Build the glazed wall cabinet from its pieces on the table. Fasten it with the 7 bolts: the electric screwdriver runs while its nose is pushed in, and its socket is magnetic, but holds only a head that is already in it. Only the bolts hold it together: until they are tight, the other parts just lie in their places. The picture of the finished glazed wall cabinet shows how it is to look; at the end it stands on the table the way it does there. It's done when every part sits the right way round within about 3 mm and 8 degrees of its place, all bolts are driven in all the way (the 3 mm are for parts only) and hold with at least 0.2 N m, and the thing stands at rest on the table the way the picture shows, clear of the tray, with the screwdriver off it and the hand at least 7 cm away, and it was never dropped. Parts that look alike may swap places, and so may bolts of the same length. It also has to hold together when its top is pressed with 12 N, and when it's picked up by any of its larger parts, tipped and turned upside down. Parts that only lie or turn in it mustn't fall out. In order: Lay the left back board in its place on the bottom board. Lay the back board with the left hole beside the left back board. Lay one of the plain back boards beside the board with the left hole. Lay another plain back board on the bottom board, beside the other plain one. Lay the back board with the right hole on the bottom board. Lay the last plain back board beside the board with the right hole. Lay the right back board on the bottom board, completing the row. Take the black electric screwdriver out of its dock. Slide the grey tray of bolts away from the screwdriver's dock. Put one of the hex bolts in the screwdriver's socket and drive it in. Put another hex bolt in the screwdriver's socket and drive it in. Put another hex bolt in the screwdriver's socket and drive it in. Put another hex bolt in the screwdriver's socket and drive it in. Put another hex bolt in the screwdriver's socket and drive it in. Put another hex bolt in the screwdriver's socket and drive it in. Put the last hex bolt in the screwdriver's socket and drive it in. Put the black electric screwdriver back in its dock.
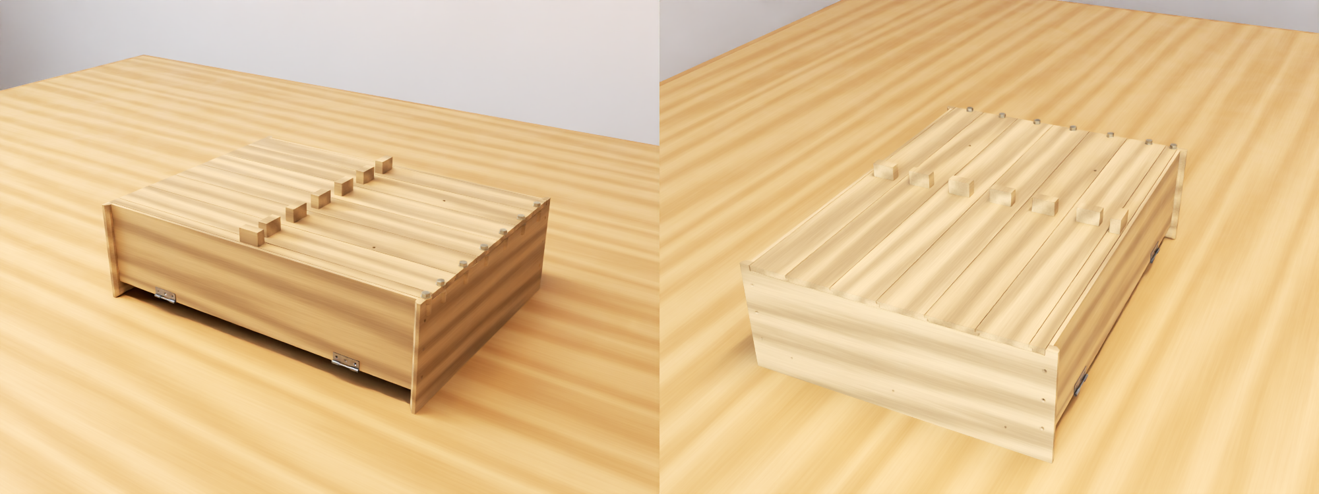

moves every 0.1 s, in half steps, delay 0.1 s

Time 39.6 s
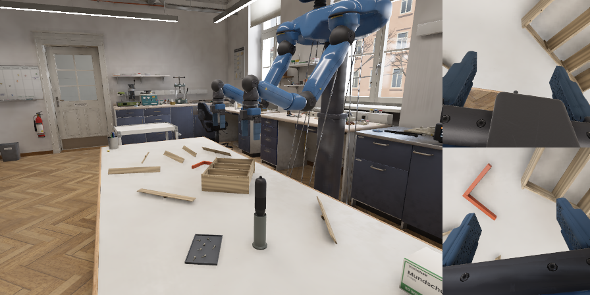C513 R494557630501600500540500408094e562522665 L530556534500600500460500592094e600519566

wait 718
B500499500
B500492500
B500483500
B501473500
B501463500
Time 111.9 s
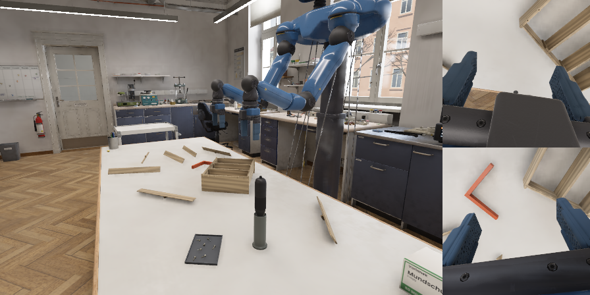C513 R493557633500600501540501408094e559522671 L529556537500600501460499592094e597519572

B501455500
B501449500
R500500504 L500498504 B502444500
B502441500
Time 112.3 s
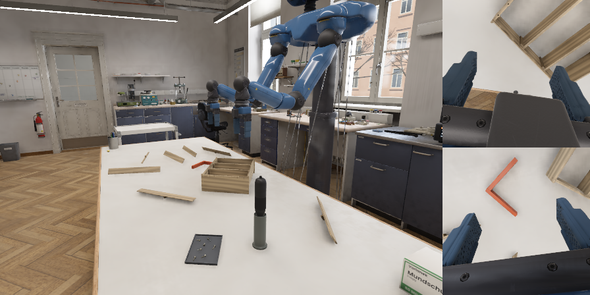C513 R484557653501600500540500408094e550522691 L519556557500600500460500592094e588519592

B502440500
B502440500
B502442500
B501446500
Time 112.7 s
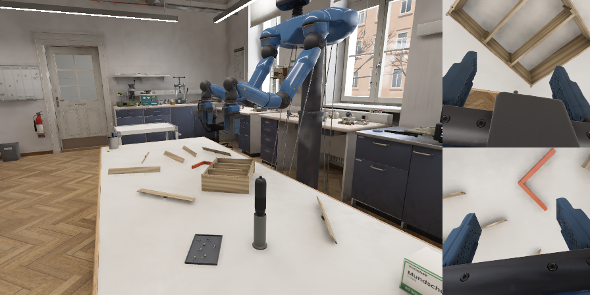C513 R472557676501600500540500408094e539522714 L508556581500600500460500592094e576519615

B501452500
B501459500
B501467500
B500476500
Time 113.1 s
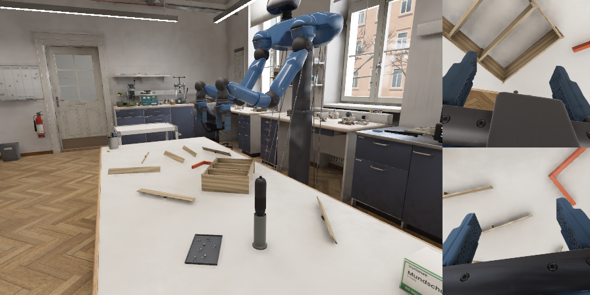C513 R463557696501600500540500408094e531522731 L499556600501600500460500592094e569519632

B500487500
hold
hold
hold
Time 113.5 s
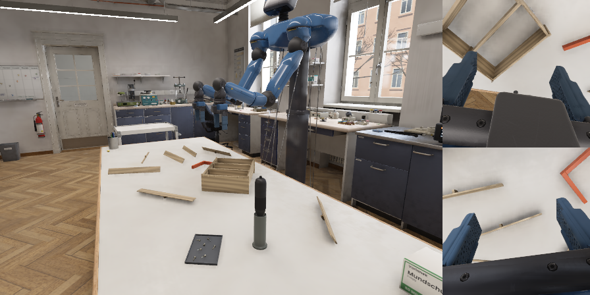C513 R462557700501600500540500408094e530522734 L497556604501600500460500592094e567519635

hold
hold
hold
hold
